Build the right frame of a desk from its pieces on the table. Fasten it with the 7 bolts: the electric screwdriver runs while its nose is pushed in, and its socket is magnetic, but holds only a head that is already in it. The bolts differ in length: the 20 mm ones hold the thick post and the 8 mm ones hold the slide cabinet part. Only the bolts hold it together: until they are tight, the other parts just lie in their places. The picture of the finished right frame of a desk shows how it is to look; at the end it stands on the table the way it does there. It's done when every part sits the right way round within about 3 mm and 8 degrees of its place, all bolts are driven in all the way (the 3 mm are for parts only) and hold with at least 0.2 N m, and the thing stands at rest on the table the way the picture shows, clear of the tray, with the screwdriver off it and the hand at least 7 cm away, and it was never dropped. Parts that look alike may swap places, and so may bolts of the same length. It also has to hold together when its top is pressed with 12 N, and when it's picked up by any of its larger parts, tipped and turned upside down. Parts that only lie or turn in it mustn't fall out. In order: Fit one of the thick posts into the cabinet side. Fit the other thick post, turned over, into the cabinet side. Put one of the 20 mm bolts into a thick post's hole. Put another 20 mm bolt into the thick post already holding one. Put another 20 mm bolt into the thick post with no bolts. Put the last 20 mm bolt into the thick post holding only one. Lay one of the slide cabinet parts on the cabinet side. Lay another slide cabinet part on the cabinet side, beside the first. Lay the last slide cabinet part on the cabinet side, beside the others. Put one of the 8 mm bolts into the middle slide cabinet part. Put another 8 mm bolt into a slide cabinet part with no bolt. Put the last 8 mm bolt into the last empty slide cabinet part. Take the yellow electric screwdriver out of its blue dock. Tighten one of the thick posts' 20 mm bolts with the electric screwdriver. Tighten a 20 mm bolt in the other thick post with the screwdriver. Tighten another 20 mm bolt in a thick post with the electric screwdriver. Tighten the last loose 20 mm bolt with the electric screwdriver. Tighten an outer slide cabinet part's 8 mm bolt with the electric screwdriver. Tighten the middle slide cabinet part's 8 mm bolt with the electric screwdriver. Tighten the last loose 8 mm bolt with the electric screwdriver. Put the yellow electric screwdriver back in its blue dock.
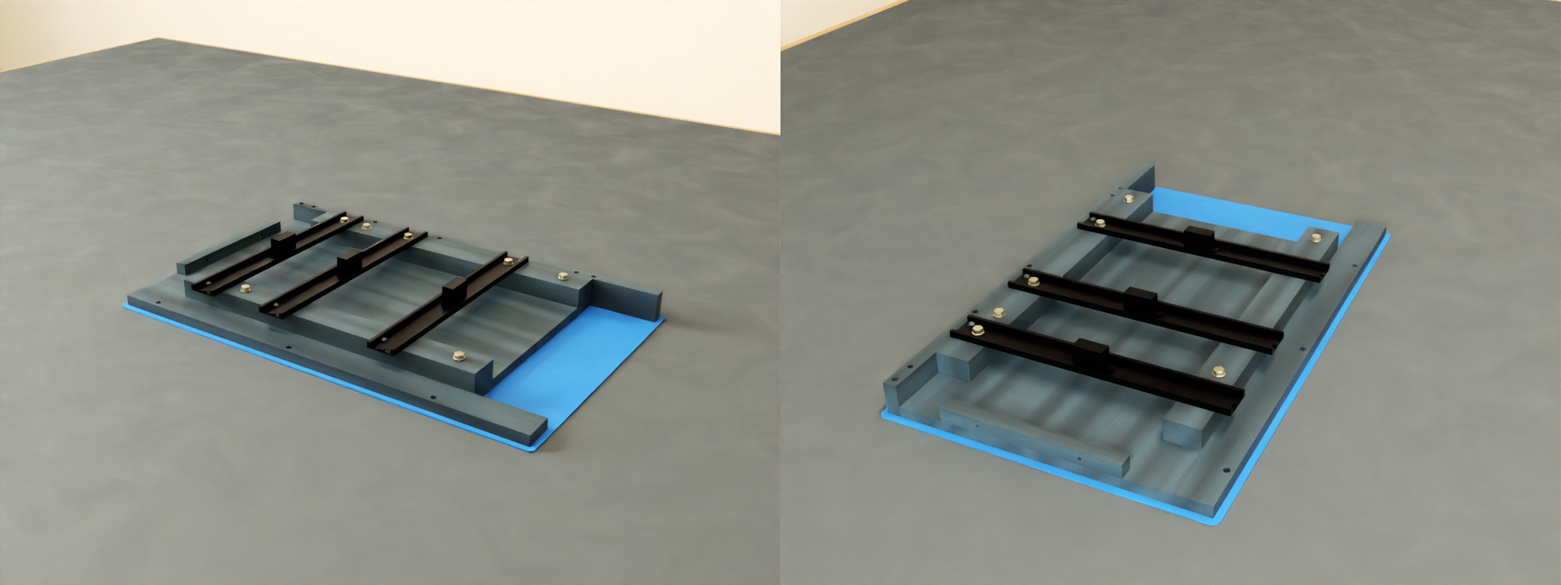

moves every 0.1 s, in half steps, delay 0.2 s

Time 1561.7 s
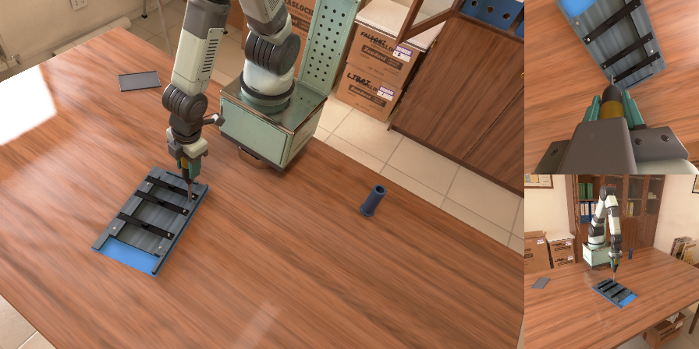C551 R475693402500600500426500567037e497562431

hold
R502506501
hold
hold
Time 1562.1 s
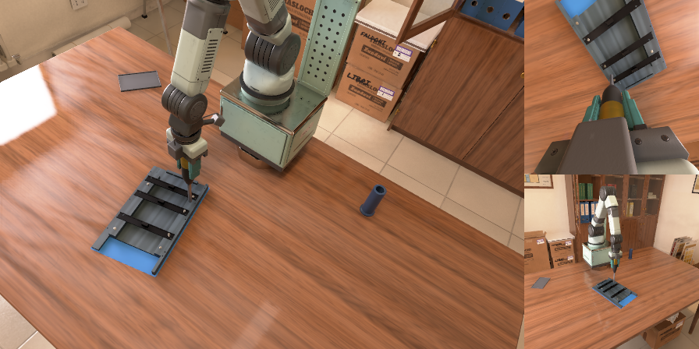C551 R475693402500600500426500567037e497562431

hold
R500506500
hold
hold
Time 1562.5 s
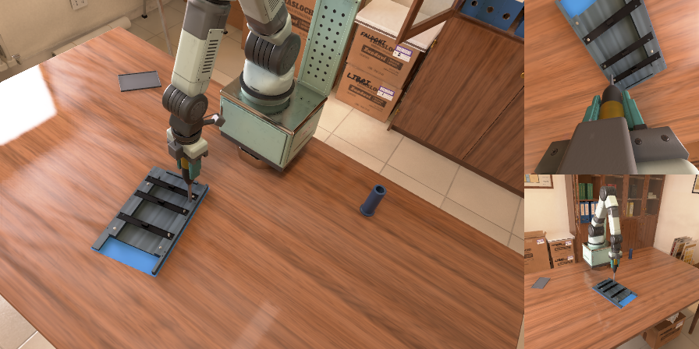C551 R475694402500600500426500567037e497562431

hold
hold
R500506500
hold
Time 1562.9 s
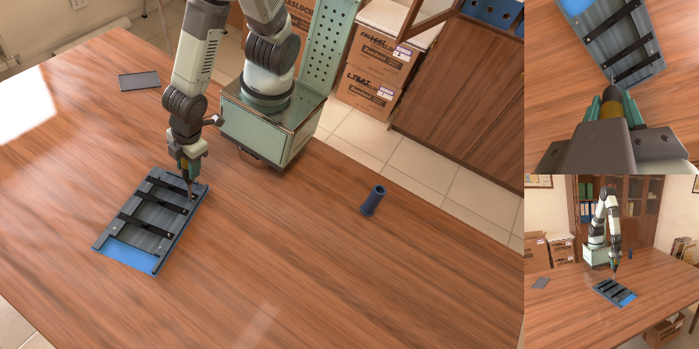C551 R475694402500600500426500567037e497562431

hold
hold
R502506501
hold
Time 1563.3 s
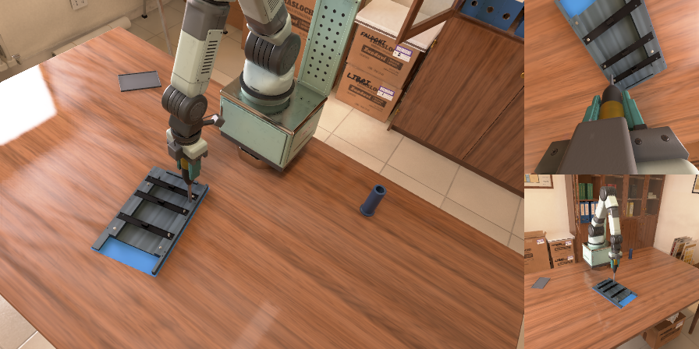C551 R475694402500600500426500567037e497562431

hold
R500506500
hold
hold
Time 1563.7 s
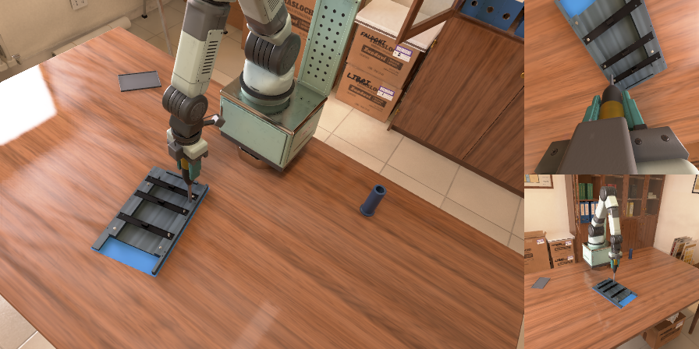C551 R475694402500600500426500567037e497562431

hold
hold
hold
R500506500
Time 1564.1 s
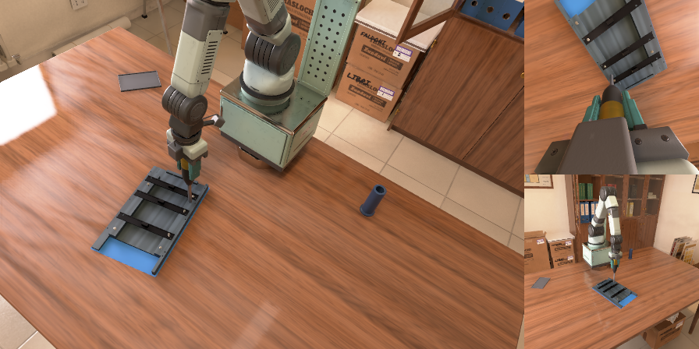C551 R475694402500600500426500567037e497562431

hold
hold
R502506501
hold
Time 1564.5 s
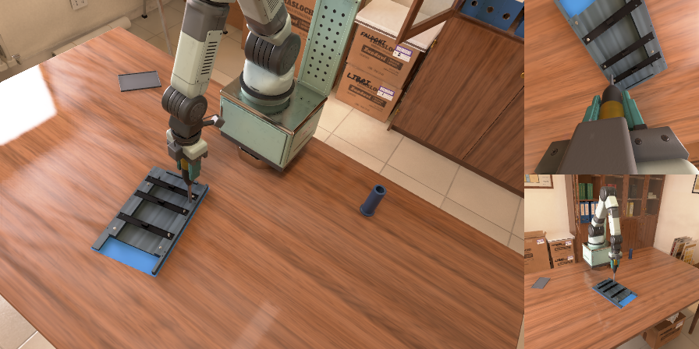C551 R475694402500600500426500567037e496562431

hold
R500506500
hold
hold
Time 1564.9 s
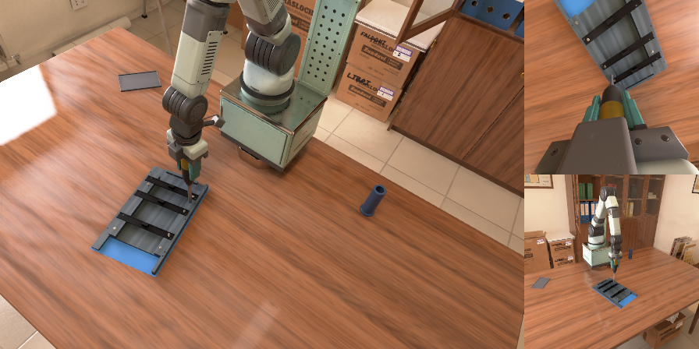C551 R475695402500600500426500567037e497563431

hold
hold
R501506503
R501506503500502500500
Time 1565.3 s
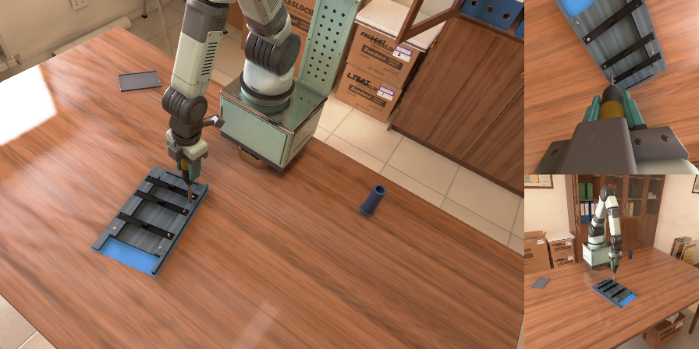C551 R475695402500600500425500566037e496563430

hold
R500506500
hold
hold
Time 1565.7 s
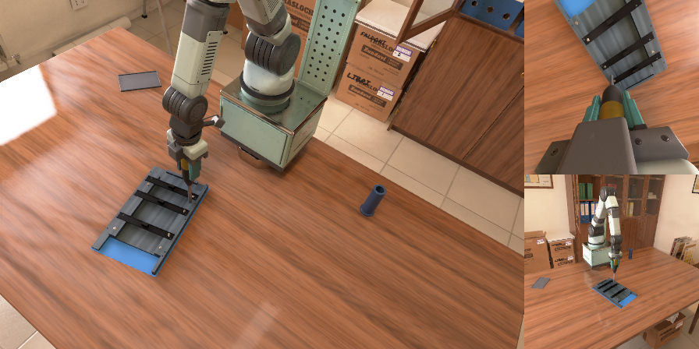C551 R475695402500600500426500567037e496563430

hold
hold
hold
hold
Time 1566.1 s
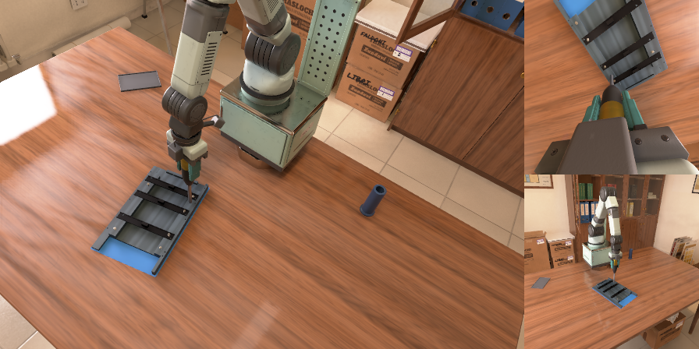C551 R475695402500600500426500567037e496563430

hold
hold
hold
hold
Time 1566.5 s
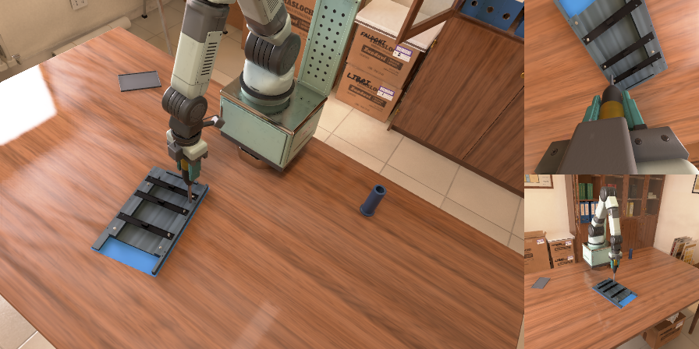C551 R475695402500600500426500567037e496563430

hold
hold
hold
hold
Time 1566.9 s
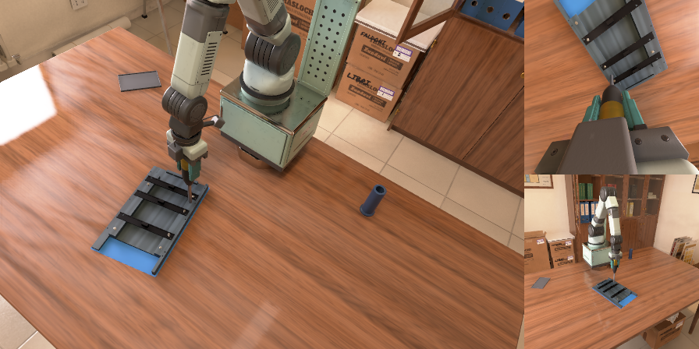C551 R475695402500600500426500567037e496563430

hold
hold
hold
hold
